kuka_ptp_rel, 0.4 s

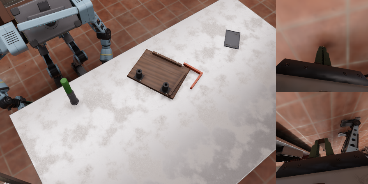R joints 8 45 13 103 -97 73 -101, 302 -391 316, 0 58 -81, -100 0 0, 19. L joints 45 25 -52 57 -157 38 11, 295 283 30, 0 0 -100, -43 -90 0, 2. Torso joints 85. Base. Camera 1417 -178 1961, -39 28 -88, 57 82 1

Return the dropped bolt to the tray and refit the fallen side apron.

R: GRIP(0.0)
L: PTP_REL {A1 -1.92, A2 3.27, A3 0.77, A4 8.05, A5 -1.09, A6 4.17, A7 2.29}
L: GRIP(0.0)
